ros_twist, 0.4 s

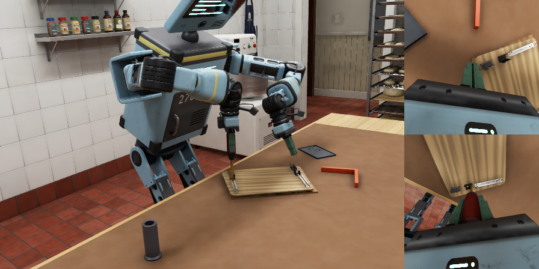R 376 -116 907, 0 1 -100, 69 -72 -1, 30. L 482 149 827, 43 0 -90, 17 -98 8, 2. Base. Camera 1174 -1157 1352, -64 71 -29, 75 65 -6

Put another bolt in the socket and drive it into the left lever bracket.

right_twist: {linear: {x: 0.000, y: 0.000, z: -0.001}, angular: {x: 0.00, y: 0.00, z: 0.00}}
right_gripper: {position: 0.000}
left_twist: {linear: {x: 0.009, y: -0.155, z: -0.017}, angular: {x: 0.20, y: -0.35, z: -0.37}}
left_gripper: {position: 0.000}
cmd_vel: {linear: {x: 0.000, y: 0.000}, angular: {z: 0.000}}
